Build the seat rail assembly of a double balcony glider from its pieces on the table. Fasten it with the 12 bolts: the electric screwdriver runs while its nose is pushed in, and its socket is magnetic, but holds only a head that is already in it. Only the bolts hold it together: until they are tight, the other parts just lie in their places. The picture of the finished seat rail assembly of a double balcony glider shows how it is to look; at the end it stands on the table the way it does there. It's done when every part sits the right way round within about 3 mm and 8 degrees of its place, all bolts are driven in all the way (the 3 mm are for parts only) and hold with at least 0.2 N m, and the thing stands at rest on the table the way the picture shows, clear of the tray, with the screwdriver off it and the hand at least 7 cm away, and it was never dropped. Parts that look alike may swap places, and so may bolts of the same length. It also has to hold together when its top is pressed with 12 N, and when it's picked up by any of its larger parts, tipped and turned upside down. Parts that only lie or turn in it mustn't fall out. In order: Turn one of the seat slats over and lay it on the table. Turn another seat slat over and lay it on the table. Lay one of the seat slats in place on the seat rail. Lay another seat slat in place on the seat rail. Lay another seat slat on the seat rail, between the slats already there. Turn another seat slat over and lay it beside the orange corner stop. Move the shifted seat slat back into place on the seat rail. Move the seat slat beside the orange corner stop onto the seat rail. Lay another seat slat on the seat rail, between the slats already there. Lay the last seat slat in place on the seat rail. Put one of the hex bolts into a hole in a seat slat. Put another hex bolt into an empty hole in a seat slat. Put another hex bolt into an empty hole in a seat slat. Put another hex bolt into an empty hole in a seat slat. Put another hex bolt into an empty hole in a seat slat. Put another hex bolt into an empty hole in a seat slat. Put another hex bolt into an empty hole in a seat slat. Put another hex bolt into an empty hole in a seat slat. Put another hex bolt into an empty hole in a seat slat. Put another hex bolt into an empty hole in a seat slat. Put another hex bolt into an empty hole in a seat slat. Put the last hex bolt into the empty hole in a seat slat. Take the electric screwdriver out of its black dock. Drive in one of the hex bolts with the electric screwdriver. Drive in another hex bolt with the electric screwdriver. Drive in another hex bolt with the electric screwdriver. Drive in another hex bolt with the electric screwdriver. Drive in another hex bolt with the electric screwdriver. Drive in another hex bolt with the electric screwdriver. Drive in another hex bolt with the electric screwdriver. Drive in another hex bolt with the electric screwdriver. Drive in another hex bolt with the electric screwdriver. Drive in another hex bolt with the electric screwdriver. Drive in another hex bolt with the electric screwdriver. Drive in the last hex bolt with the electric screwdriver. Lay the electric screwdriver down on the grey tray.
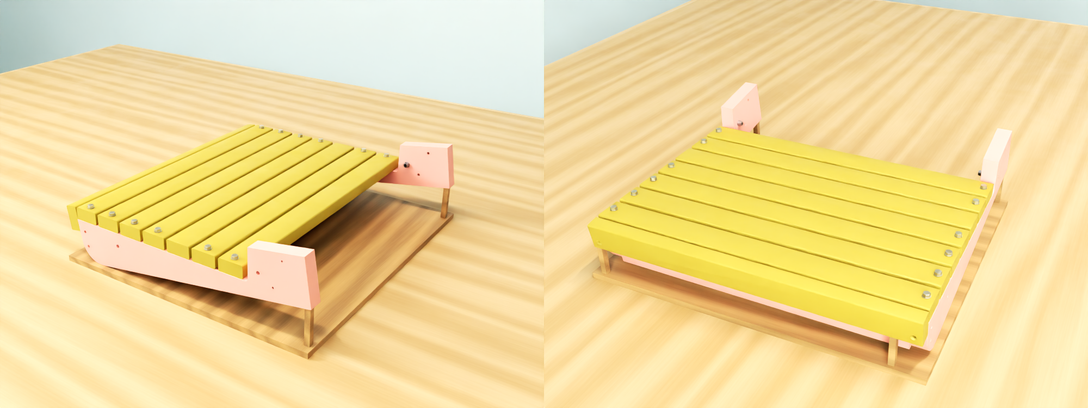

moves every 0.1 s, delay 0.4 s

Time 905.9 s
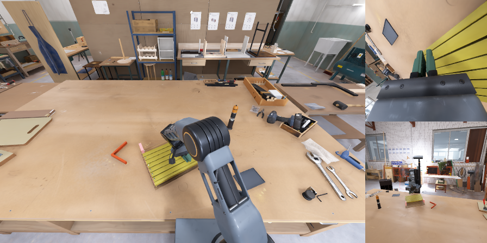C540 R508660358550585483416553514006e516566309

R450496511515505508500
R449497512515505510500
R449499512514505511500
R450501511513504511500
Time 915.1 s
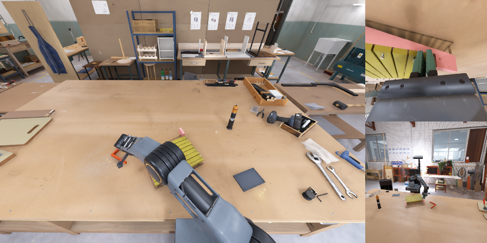C540 R443672371518594529414501551006e491589306

hold
hold
hold
hold
hold
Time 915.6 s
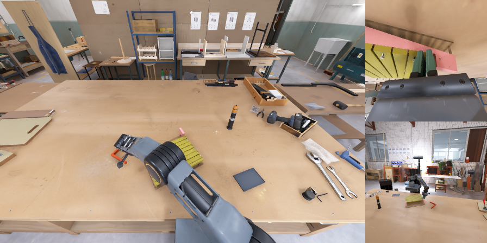C540 R443672371518594529414501551006e491589306

hold
hold
R500500501500500500514
R500500501500500500505
hold
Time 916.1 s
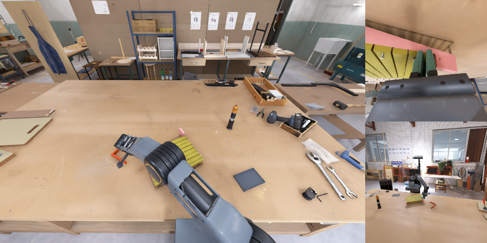C540 R443672371518594529414501551006e491589306

hold
hold
R500498500
R500496499
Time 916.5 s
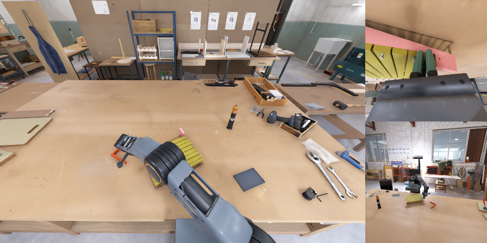C540 R443672371518594529414501551006e491589306

R500494499
R500493500
R500493500
R500494500
